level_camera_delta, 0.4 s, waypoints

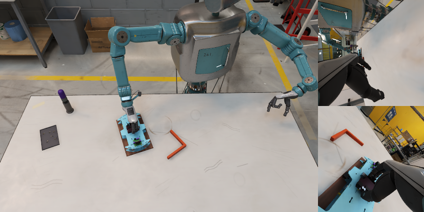R -157 1083 747, -7 100 -4, 33 -2 -94, 46, tips 16 18 124, 21 79 125, 4 79 125. L 665 1030 807, -23 76 -60, 93 0 -36, 50, tips 15 -2 124, 15 -91 125, 7 -44 74. Base. Camera 1148, -1 77 64, 100 1 0

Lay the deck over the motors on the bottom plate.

R502500502500499499485t501510499i500493499m500496499 L500500500501500499501t500500500i500501500m500500500 B500499500
